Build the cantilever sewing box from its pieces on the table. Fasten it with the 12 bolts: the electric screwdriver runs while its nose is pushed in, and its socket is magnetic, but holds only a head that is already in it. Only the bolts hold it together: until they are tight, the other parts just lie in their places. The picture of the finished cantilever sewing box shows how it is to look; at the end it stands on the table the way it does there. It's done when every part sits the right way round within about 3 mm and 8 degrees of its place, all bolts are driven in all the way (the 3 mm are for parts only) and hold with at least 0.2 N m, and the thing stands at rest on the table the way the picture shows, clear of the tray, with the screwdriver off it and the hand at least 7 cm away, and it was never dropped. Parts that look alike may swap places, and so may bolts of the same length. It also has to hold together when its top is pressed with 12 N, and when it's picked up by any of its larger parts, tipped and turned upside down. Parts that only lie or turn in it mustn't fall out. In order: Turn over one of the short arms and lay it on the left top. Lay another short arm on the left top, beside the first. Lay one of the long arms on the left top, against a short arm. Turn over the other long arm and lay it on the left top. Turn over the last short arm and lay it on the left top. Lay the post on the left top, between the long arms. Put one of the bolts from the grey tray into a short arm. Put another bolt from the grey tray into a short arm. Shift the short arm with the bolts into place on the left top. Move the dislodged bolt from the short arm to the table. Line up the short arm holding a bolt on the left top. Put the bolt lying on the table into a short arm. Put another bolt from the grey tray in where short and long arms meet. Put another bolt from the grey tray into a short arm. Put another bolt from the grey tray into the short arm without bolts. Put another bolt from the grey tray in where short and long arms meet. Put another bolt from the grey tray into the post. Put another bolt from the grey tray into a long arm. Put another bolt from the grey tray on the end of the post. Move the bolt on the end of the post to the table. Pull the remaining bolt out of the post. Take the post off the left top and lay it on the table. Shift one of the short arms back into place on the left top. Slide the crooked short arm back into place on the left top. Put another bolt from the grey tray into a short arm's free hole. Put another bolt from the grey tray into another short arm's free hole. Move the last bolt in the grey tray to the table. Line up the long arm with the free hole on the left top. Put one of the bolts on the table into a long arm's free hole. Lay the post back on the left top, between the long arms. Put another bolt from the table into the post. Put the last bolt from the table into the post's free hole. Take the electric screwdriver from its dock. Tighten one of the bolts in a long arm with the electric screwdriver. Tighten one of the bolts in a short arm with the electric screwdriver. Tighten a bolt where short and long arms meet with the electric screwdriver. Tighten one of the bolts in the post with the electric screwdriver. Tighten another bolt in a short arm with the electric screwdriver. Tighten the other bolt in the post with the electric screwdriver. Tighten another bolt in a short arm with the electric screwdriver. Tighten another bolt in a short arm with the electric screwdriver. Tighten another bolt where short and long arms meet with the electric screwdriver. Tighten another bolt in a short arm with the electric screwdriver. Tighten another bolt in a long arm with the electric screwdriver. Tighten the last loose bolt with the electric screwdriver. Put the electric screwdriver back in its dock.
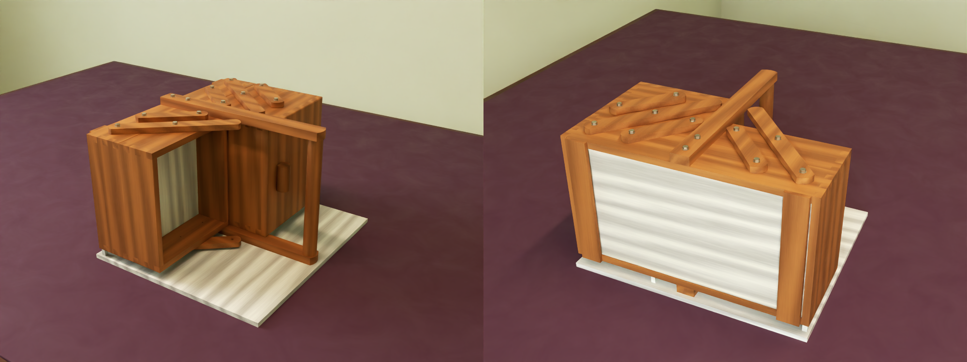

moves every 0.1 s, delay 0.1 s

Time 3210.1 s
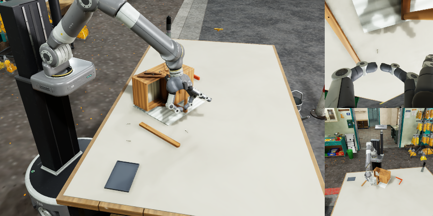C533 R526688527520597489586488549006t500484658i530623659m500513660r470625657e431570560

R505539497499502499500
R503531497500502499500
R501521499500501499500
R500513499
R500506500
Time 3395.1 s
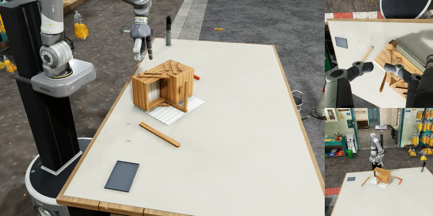C533 R474646575493595469520532593026t500474658i530624657m500524660r470625657e386546586

R505505482508530497500
R506505483508530495500
R506505483508529494500
R506506483507529494500
R506506483506529493500
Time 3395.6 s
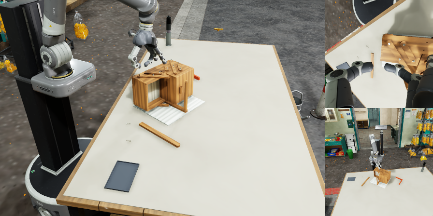C533 R478649565489599490571515569027t500474658i530624657m500524660r470624657e393548580

R506506483505529492500
R505506483503530493500
R505506483502530494500
R506506483501530496500
R506506483500530497500
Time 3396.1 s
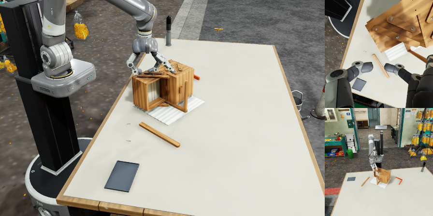C533 R482653556498600500598502518027t500474658i530624657m500524660r470624657e393548577

R507506484500531498500
R507506484500531499500
R506506483500530500500
R505507484500530500500
R505507484499531500500
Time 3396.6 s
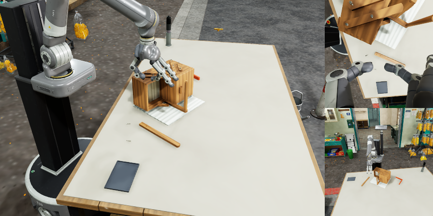C533 R486656546500600501591500459027t500474658i530624657m500524660r470624657e397550573

R505508484499531500500
R506512484500531499500
R506515483500531499500
R505519484499530499500
R506524485498530499500
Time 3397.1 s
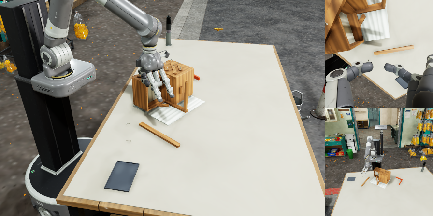C533 R489663536500600500551500414027t500474658i530624657m500524660r470624657e404553570

R506528484498531499500
R507530483499531499500
R507531483499531499500
R506531483498531500500
R506532484498531500500
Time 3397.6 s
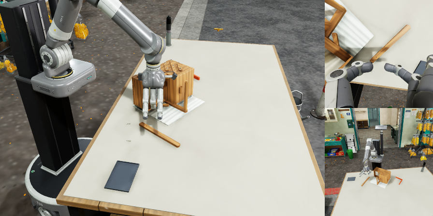C533 R492680526500600497492497400027t500474658i530624657m500524660r470624657e414559565

R506532484498530500500
R506530485498528499500
R505528486499526499500
R504522489499521500500
R502515493499514500500
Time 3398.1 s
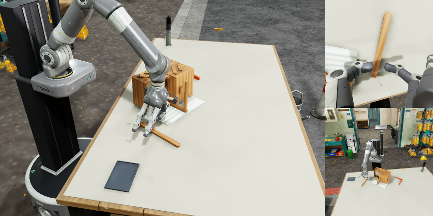C533 R495696518497600496441495419027t500474658i530624657m500524660r470624657e428568562

R501508497499508500500
R501503498
R501501499500501499500
hold
hold
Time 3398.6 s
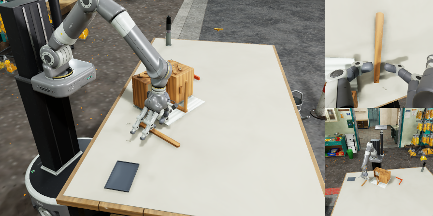C533 R495700516497600496432495427027t500474658i530624657m500524660r470624657e431571562

hold
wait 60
R500501500
R500503500
R500507500
R500511500
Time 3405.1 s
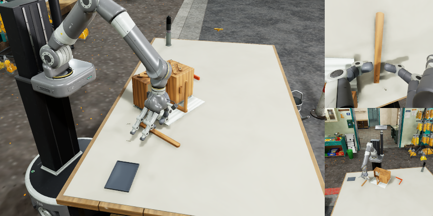C533 R495701516497600496433495426027t500474658i530624657m500524660r470624657e431571561

R500516500
R500518500
R499517500
R500513500
R500509500
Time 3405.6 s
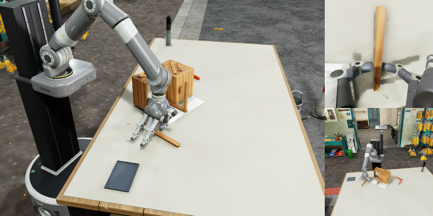C533 R495709516497600496432495426027t500474658i530624657m500524660r470624657e435575560

R500506499
hold
hold
hold
R500500500t500506500m500495500
hold
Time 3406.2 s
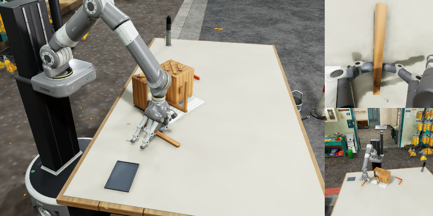C533 R495712516497600496433495426027t500474658i530624657m500524660r470624657e436576559

hold
Rt500504500m500495500
Rt500498500m500495500
Rt500499499m500499499
Rt500500499i500495505m500497498r500494505
Ri500493506r500493506
Rt500503499i500493506m500496498r500493506
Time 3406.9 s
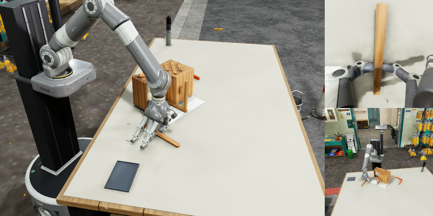C533 R495712516497600496432495426017t500478658i530624658m500518660r470624658e436576559

Ri500493506m500496499r500492506
Ri500493505r500492506
Rm500497499r500492505
R500499501i500498502r500493504
R500496501i500496502r500495503
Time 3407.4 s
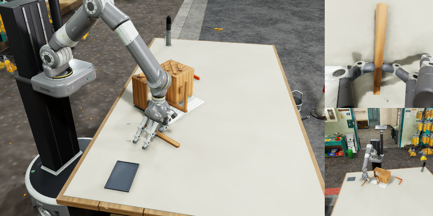C533 R495711516497600496432495426016t500478657i530612667m500517659r470612667e436576559

R500493500r500496502
R500489499i500497502m500497499
R500487500i500496502
R500489500
R500492500t500502499m500496499
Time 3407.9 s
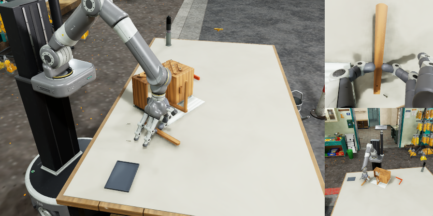C533 R495707516497600496432495426015t500479657i530609669m500517659r470605671e434574560

R500495500
hold
Rt500503499
hold
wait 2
Re516505529
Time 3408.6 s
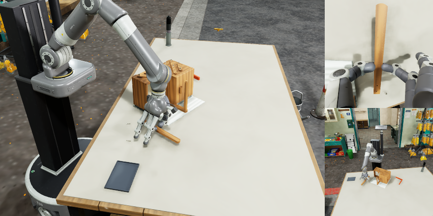C533 R495705516497600496433495426015t500479658i530605671m500517660r470605671e433573561

hold
hold
hold
hold
hold
